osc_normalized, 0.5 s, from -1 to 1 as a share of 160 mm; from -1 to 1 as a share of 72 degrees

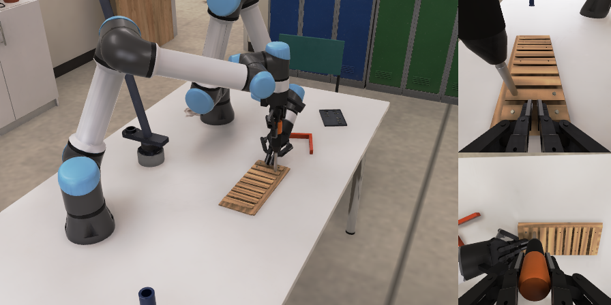R 465 104 194, 2 0 -100, -2 -100 0, 33. L 430 146 40, -2 -77 -64, -100 2 0, 8. Camera 1014 -1300 1013, -40 76 -52, 89 45 -2

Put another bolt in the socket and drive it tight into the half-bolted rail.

[-0.001, 0.000, -0.004, 0.000, 0.000, 0.000, 0.66, 0.000, 0.000, 0.000, 0.000, 0.000, 0.000, 0.79]
